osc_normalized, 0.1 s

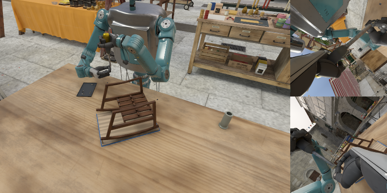R 453 58 199, -62 76 21, 78 63 1, 0, tips 18 41 106, 20 53 108, 7 45 66. L 494 6 360, 57 -82 -3, 82 57 -1, 0, tips 35 -63 103, 19 -36 70, 6 -35 69. Base. Camera 1086 590 678, -68 -34 -65, -46 89 1

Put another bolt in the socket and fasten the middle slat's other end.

[-0.001, -0.002, 0.006, 0.007, -0.012, -0.018, 1.00, 0.000, 0.000, 0.000, 0.000, 0.000, 0.000, 0.000, 0.000, 0.000, 0.000, 0.000, 0.000, 0.000, 0.000, 0.000, 1.00, 0.000, 0.000, 0.000, 0.000, 0.000, 0.000, 0.000, 0.000, 0.000, 0.000, 0.000, 0.000]
